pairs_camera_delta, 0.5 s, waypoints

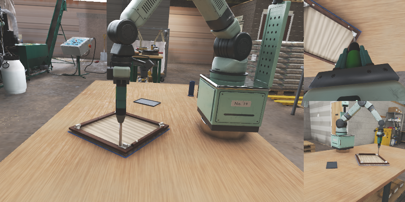R -102 5 693, -6 96 29, 12 29 -95, 35. Camera 396, 5 -96 -29

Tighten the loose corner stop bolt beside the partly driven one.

position x=+0 y=+3 z=+1 rotation rx=+0.1 ry=+0.1 rz=-0.2 grip=-10
